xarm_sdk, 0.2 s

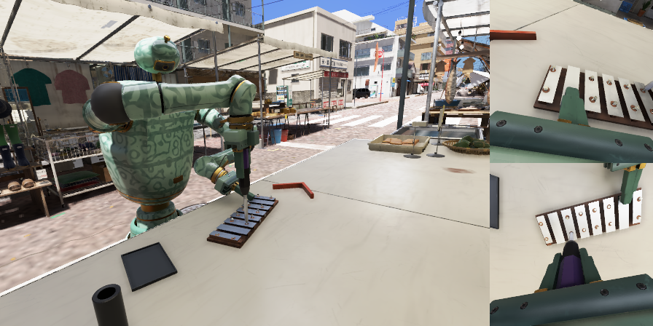R 571 -195 177, 0 0 -100, 1 100 0, 29. L 511 -34 33, 88 0 -47, 0 -100 1, 0. Base. Camera 874 -787 374, -43 87 -25, 90 44 -5
right.set_servo_cartesian([571.0, -194.7, 176.5, -179.9, -0.1, 179.5])
right.set_gripper_position(222)
left.set_servo_cartesian([510.9, -34.2, 32.6, 179.0, -62.1, 1.1])
left.set_gripper_position(0)
base.move(0.0, 0.0, 0.0)

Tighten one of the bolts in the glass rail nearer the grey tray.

right.set_servo_cartesian([572.5, -194.7, 171.6, -179.9, -0.1, 179.5])
right.set_gripper_position(143)
left.set_servo_cartesian([510.7, -33.0, 20.5, 179.6, -60.0, 0.5])
